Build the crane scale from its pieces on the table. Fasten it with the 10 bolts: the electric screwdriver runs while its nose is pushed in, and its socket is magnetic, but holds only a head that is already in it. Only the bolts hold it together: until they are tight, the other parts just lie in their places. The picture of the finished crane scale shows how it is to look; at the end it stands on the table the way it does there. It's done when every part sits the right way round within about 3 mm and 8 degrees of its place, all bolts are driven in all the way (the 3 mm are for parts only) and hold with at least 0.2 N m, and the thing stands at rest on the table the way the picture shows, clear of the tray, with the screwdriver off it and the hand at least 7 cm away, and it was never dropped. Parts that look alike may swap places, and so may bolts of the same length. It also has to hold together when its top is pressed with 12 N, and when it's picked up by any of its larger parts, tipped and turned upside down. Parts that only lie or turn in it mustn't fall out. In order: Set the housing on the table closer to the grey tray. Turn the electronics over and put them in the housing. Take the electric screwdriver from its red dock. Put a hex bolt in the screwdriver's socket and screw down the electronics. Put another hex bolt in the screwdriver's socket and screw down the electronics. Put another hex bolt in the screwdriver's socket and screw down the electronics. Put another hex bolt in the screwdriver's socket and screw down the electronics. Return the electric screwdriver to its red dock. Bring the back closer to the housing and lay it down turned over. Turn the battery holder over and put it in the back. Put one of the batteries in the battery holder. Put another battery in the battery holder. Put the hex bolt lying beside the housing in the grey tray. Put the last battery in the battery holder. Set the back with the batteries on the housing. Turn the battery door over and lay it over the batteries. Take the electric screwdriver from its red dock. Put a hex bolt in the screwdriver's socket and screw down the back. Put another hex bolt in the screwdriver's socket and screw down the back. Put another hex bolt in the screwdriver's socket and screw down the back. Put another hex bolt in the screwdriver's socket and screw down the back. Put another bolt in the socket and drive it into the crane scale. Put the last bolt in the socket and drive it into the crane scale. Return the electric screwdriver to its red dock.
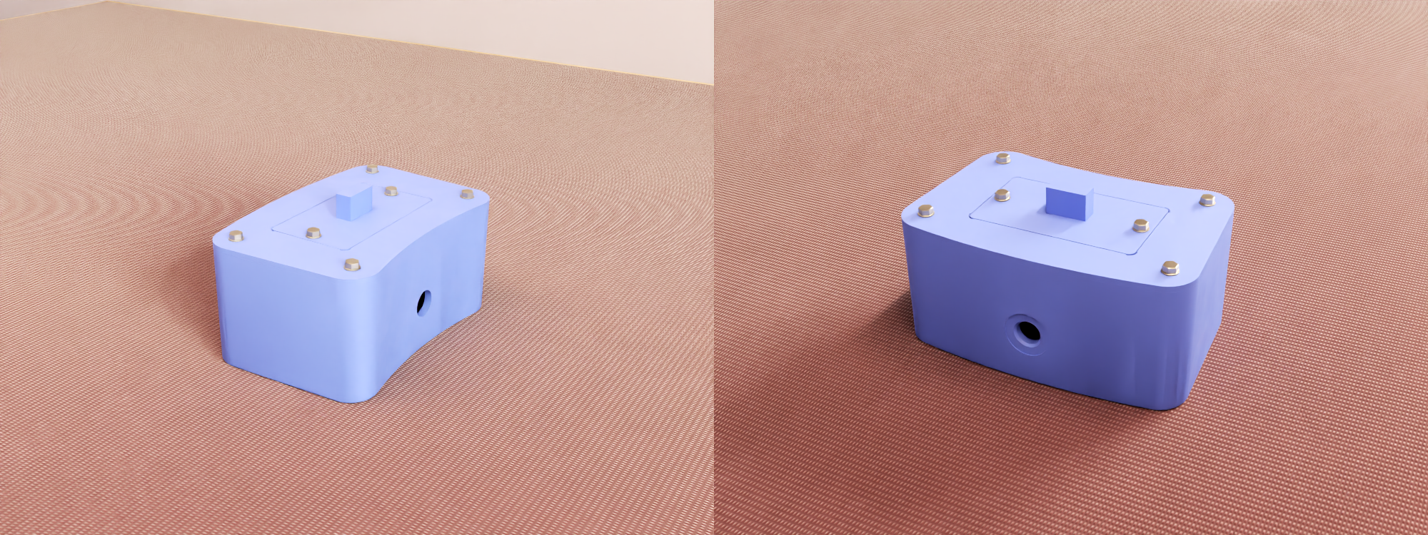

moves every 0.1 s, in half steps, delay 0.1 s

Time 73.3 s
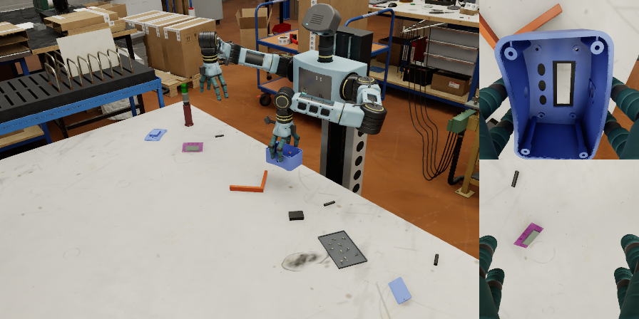C531 R458662663503600500561499420112t519434631i519566631m481566631r481434631e477642730 L529701593501600499569500572075t519545631i519454631m481454631r481545631e601661577

L541574457
L523578476
L509572487
L503552496
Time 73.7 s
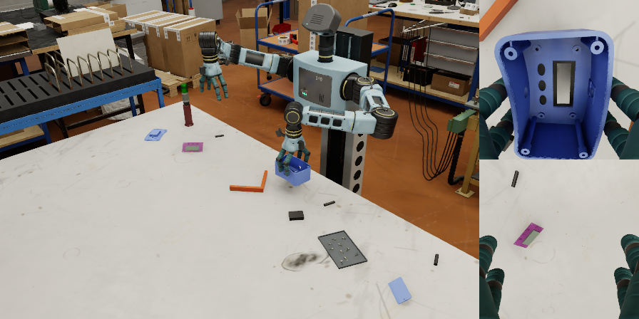C531 R458662663503600500561499420112t519434631i519566631m481566631r481434631e477642730 L535713586501600499579500561075t519545631i519454631m481454631r481545631e610665576

L500530500498500500500
hold
hold
hold
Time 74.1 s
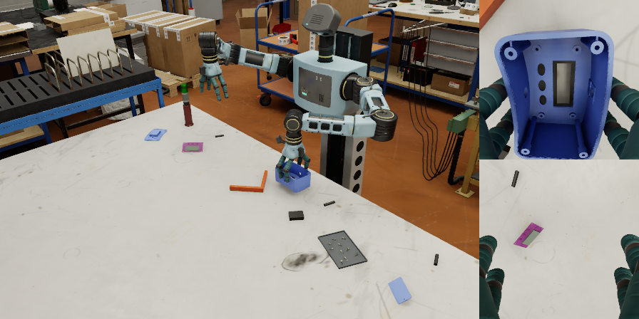C531 R458662663503600500561499420112t519434631i519566631m481566631r481434631e477642730 L535718585501600499579500561075t519545631i519454631m481454631r481545631e611667576

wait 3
L502502502
L502508502
L502512502
L500512502
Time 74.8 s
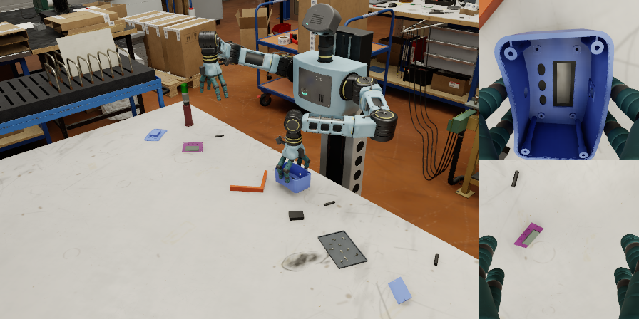C531 R458662663503600500561499420112t519434631i519566631m481566631r481434631e477642730 L535719585501600499579500561075t519545631i519454631m481454631r481545631e611668576

L500512500
L500510500
L500510500
L500510500
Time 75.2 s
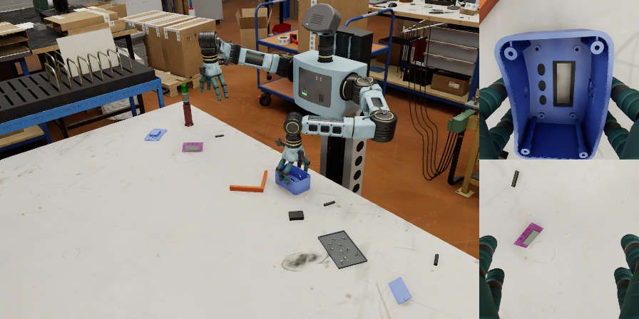C531 R458662663503600500561499420112t519434631i519566631m481566631r481434631e477642730 L535721585501600499579500561075t519545631i519454631m481454631r481545631e611668576

L502512500
L502512500
L504512501
L504510501
